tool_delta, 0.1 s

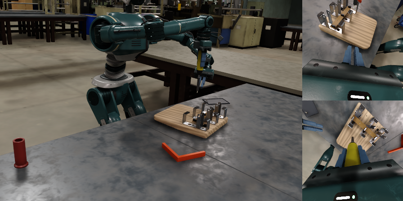R 268 291 1455, 0 100 0, 23 0 -97, 33. L 312 458 1628, -29 61 -74, -93 0 36, 9. Base. Camera 1353, 2 33 94, 100 -5 0

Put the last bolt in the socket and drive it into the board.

R493546518500500500467 L451492475500468500501 B500500500
